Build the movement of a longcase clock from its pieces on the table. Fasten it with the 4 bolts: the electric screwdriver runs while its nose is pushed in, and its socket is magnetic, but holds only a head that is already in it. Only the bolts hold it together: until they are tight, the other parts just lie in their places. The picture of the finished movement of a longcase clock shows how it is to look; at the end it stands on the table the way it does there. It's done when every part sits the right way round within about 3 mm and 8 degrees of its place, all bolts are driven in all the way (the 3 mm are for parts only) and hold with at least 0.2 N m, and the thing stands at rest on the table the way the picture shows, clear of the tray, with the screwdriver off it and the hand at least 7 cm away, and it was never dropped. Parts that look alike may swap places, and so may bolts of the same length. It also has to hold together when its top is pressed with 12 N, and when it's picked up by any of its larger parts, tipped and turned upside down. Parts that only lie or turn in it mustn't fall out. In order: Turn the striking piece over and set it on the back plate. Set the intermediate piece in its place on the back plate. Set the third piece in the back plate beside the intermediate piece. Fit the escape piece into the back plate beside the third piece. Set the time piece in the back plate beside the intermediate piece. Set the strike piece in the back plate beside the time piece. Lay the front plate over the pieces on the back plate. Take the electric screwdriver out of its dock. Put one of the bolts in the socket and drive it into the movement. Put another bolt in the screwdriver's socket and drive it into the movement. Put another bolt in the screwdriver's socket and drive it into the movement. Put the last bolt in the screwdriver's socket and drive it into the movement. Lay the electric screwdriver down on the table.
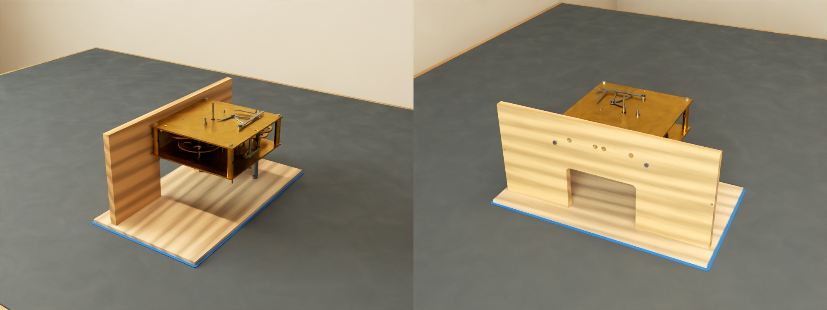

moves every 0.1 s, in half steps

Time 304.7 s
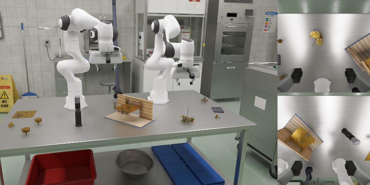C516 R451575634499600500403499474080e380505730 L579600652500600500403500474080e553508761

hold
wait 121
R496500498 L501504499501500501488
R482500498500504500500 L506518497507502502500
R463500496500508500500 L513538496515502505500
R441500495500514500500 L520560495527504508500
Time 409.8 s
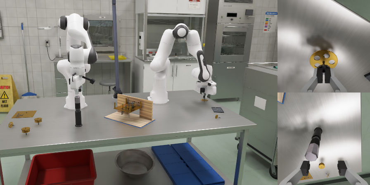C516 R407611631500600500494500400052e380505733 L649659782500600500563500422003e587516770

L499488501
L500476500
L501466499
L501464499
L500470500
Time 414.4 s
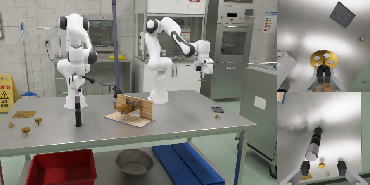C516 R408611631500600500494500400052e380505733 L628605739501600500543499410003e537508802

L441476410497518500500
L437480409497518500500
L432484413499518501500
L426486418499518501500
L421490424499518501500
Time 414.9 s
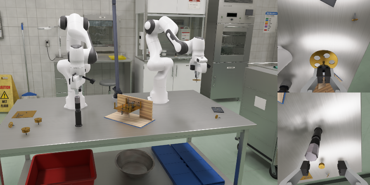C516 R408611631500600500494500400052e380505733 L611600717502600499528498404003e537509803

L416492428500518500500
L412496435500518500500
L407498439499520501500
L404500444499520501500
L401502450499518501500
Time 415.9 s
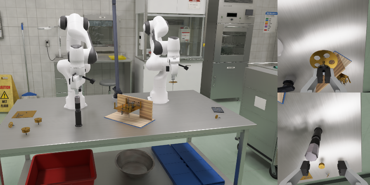C516 R408611631500600500494500400052e380505733 L562599692504600498497498400003e537509804

L390510491500514500500
L390512496500514500500
L390512499501514501500
L390512499500514503500
L390514496500514503500
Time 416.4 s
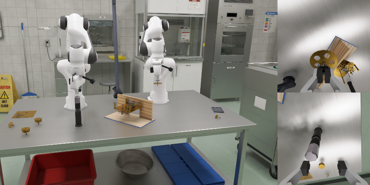C516 R408611631500600500494500400052e380505733 L534602691504600497486498401003e537509804

L390518493501514501500
L391522489501514501500
L393524485500514500500
L393526482500514500500
L395530481500514500500
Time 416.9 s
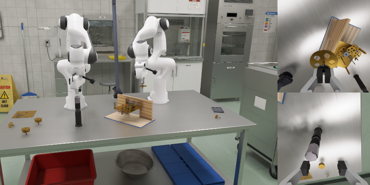C516 R408611631500600500494500400052e380505733 L509606688505600497475499403003e537506793

L397536478500514503500
L403546475500514503500
L413560472500514503500
L426568471499512501500
L440572471499510501500
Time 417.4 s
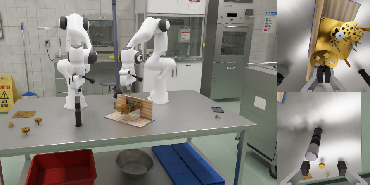C516 R408611631500600500494500400052e380505733 L484620681505600497463499407003e536507768

L456562476500508503500
L472546485501506501500
L485524492
hold
L499504499
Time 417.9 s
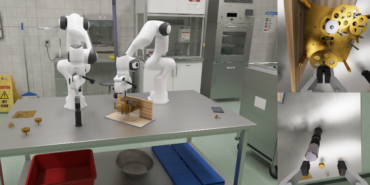C516 R407611631500600500494500400052e380505733 L477629678505600497459499409003e537511753

hold
hold
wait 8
L500502500
L501510499
L503520497
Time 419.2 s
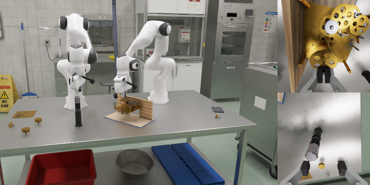C516 R407611631500600500494500400052e380505733 L477630678505600497459499409003e537511752

L504524496
L503524497
L503518497
L501514499
hold
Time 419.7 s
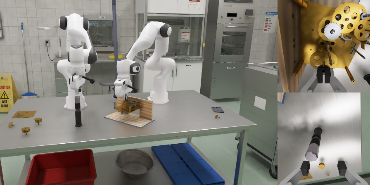C516 R408611631500600500494500400052e380505733 L478636677505600497459499409003e538513747

L500502500
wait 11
L500502500
L500504500
hold
hold
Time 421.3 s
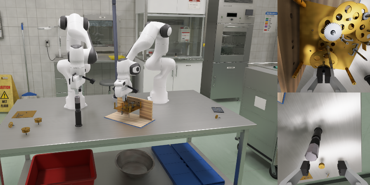C516 R408611631500600500494500400052e380505733 L478637677505600497459499409003e538514747

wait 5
L501502501
hold
L499500501
hold
L499500499
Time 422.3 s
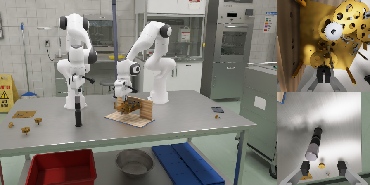C516 R408611631500600500494500400052e380505733 L478637677505600497459499409003e538514747

hold
L500502500
L500502500
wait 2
L501500499
hold
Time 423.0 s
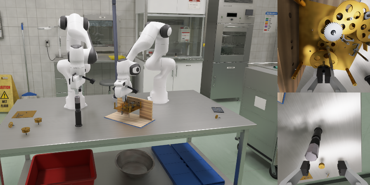C516 R408611631500600500494500400052e380505733 L478637677505600497459499409003e538514746

L501502499
hold
hold
hold
L500500503
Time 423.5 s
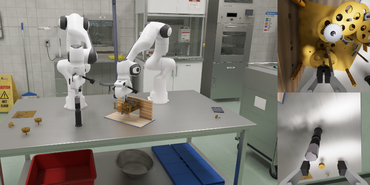C516 R408611631500600500494500400052e380505733 L478637677505600497459499409003e538514746

hold
hold
L500502500
hold
L499502501
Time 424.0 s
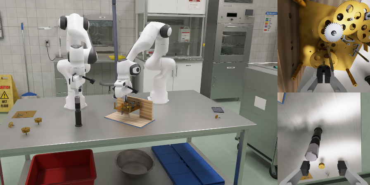C516 R408611631500600500494500400052e380505733 L478637677505600497459499409003e538514746

hold
hold
L500502500
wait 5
Le471496519
hold
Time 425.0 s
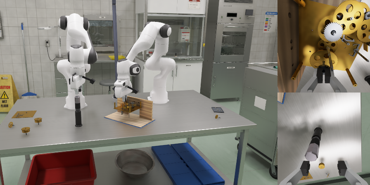C516 R407611631500600500494500400052e380505733 L478637677505600497459499409003e536514747

L500502500500500500500
R500500500
hold
hold
hold
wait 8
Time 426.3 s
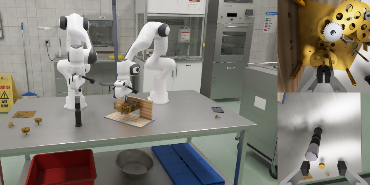C516 R407611631500600500494500400052e380505733 L478637677505600497459499409003e534513749

hold
L501502499501496501500
L501502499501494504500
L504502499503496506500
L504502499504500507500
L504502496505500509500
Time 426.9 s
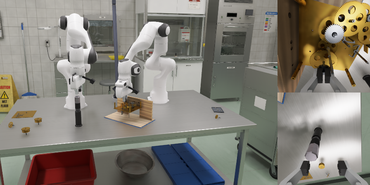C516 R407611631500600500494500400052e380505733 L478637677501600499461499408003e535513748

L503502497507500507500
hold
hold
hold
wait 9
L501502499497500497500
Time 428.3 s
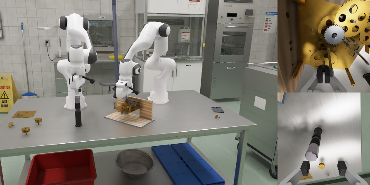C516 R407611631500600500494500400052e380505733 L478637677498600502461501408003e535513748

L499502501496504493500
L497502500497520491500
L497502500500538494500
L499502501503552497500
L499502501504562499500
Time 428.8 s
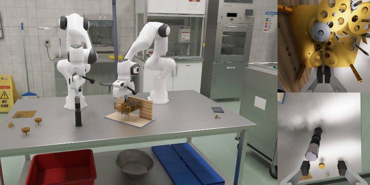C516 R407611631500600500494500400052e380505733 L478637677503600500436502423003e535514748

L500502500506566497500
L500502500506566497500
L500502500506566497500
L500502500504566499500
L500502500503566497500
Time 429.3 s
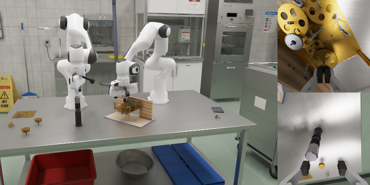C516 R407611631500600500494500400052e380505733 L478637677506600502404506474003e536514746

L500502500503562497500
L500502500503550497500
L500502500503534497500
L500502500501518499500
hold
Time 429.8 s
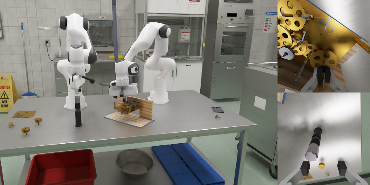C516 R407611631500600500494500400052e380505733 L477637677509600501401509508003e536515745

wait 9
L501502499500500500500
L503502500500502503500
L503502500498504507500
L504502499500502508500
L504500499504500507500
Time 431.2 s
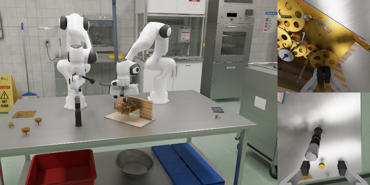C516 R407611631500600500494500400052e380505733 L478637676504600501401504510003e537514746

L503500497505498509500
L503502497505498509500
hold
hold
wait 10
L501502499497500497500
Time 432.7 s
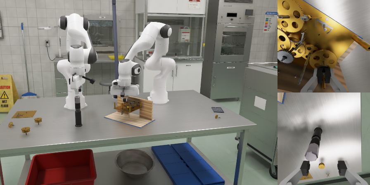C516 R407611631500600500494500400052e380505733 L478637676500600504401499510003e538514745

L500502500495500494500
L499502501495510494500
L499502501497524494500
L499502501500538497500
L499502501503550497500
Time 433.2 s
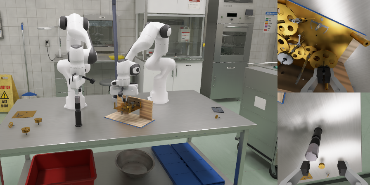C516 R407611631500600500494500400052e380505733 L478637677504600500404504526003e537514746

L500502500504558499500
L499502501504560499500
L501502501504558499500
L499502501503558497500
L500502500504558496500
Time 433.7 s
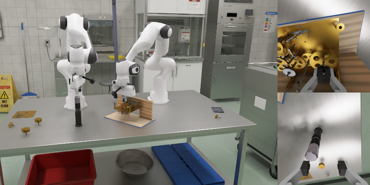C516 R407611631500600500494500400052e380505733 L478637677507600500430504572003e538515744

L499502501506558497500
L500502500504556499500
L500502500504554499500e512504489
L500502500503544497500
L500502500501532499500
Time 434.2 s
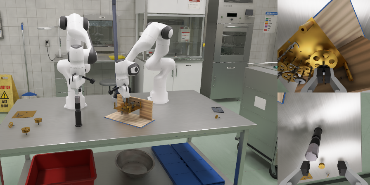C516 R407611631500600500494500400052e380505733 L477637677509600500473503596003e540515742

L501502501501518499500
hold
hold
L500502500
hold
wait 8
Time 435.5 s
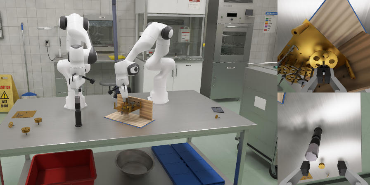C516 R407611631500600500494500400052e380505733 L477637677510599500481502598003e540516742

L501502501500502503500
L503502500498510504500
L503502500500512506500
L504502499503508506500
L503502497504502507500
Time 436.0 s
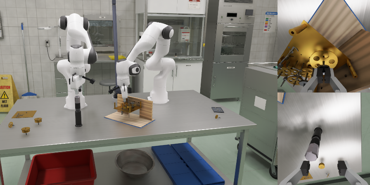C516 R407611631500600500494500400052e380505733 L478637677506600500488501599003e541515743

L503500497505500509500
L504500499504498507500
hold
L501500499501500501500
hold
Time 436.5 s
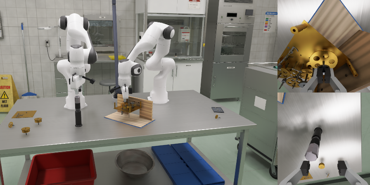C516 R407611631500600500494500400052e380505733 L478637676501600502488498599003e543515742

hold
hold
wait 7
L500500500499500499500
L500498500497500497500
hold
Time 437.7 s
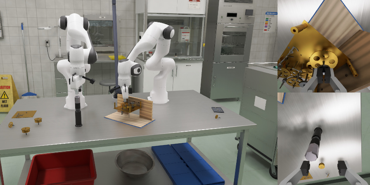C516 R407611631500600500494500400052e380505733 L478637676502600501488499599003e543515743

hold
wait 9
L500500500500500500515
L500500500500500500504
L500500500500500500508
hold
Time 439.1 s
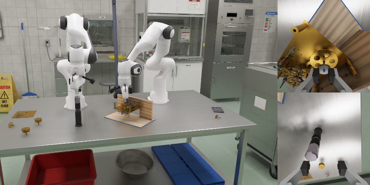C516 R407611631500600500494500400052e380505733 L478637676502600501488499599010e543515743

hold
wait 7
L500498500
L500490500
L500480500
L497470500
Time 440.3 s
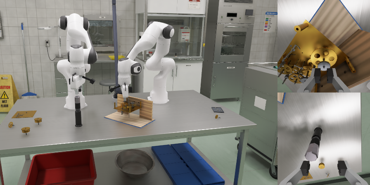C516 R407611631500600500494500400052e380505733 L478635676502600501488499599011e542514744

L497466500
L497468500
L500476500
L500488500
hold
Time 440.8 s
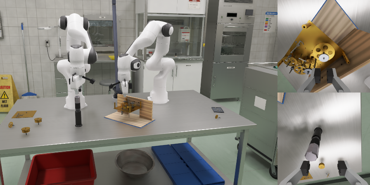C516 R407611631500600500494500400052e380505733 L478629676502600501488499599011e541512750

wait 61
R500500500500500500460
R487502498503506500460 L511494498500498500500
R472506496504514499460 L528486498500494500500
R446508493509528497500 L554480499500486500500
R425510490513540496473 L576478500500480500500
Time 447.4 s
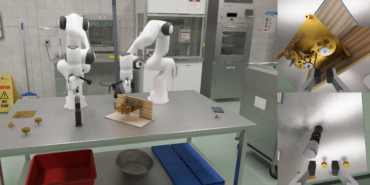C516 R402612630501600503483503401022e379505732 L483626676502600501483499599011e541510755

R408506487517550498500 L596480498500476500500
R399502485520554498500 L606484497497474500500
R396498482521554499500 L610486498499474499500
R393498482523554501500 L610486498500474500500
R394498484523554504500 L610484498500472500500
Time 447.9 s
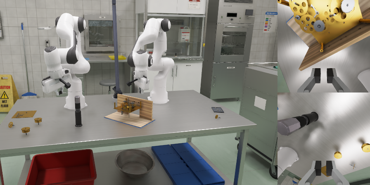C516 R376612626508598519441520422009e375506723 L510622675501600501461500592011e537506770

R393498485522554506500 L609482497500472500500
R393498485524554508500 L608480495499474499500
R394498484525554509500 L609478497499474499500
R396500482527552511500 L608478498499474499500
R396502482525550512500 L609480499500472500500
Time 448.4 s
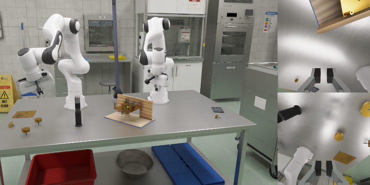C516 R349612622514593534410527465009e368510709 L538617675501600499440501580011e537506777

R393506482526550514500 L606480499501472499500
R392506481528550515500 L608480498500474500500e504500496
R392512481529548517500 L602480498500476500500
R395518481529546517500e447556429 L593482498500476500500
R400528481529544517500 L571486497500482500500
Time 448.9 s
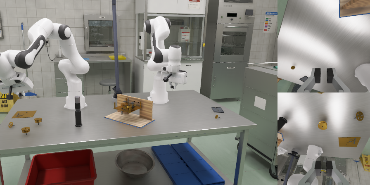C516 R321614618521585548402516514009e356520691 L565612674500600500423500564011e539506777

R402536480528542518500 L548492499501488499500
R407546480526538519500 L526496498
R411556481526536519500
R424572483523530516500
R437586485521526513500
